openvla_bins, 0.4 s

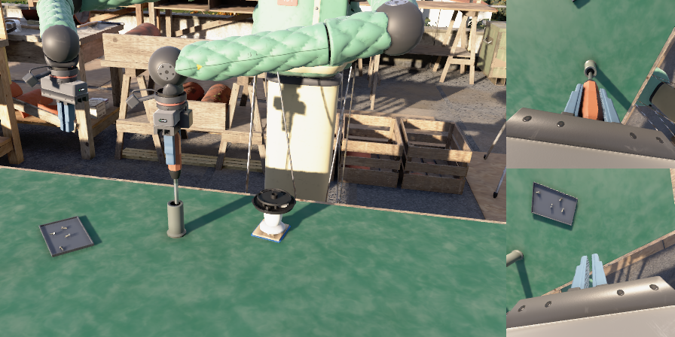R -475 -109 1244, -9 91 42, -89 -26 37, 7. L -185 -29 1132, -3 91 42, 17 -41 89, 29. Base. Camera 668, 3 -91 -42

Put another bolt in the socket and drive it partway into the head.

123 175 112 119 169 160 20 158 113 114 129 91 111 0 128 128 128
